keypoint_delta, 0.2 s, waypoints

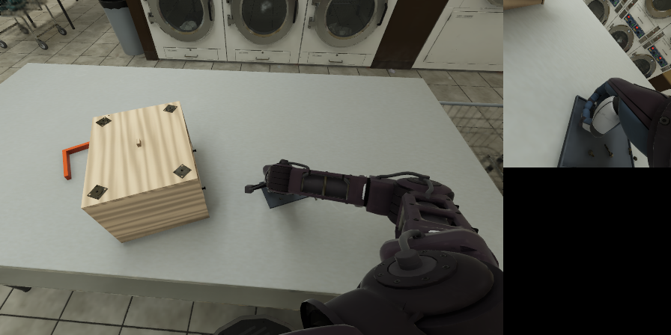R 51 622 418, 0 100 0, -7 0 100, 0, tips 15 34 90, 16 44 92, 6 37 55, -9 35 49, -18 34 45. Base. Head -26 51. Camera 628, 0 78 62, 100 0 0

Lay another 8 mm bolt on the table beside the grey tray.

R503494500500499495499499504t501504498i501496498m500500500r500500500l500499501 B500500500 E501500
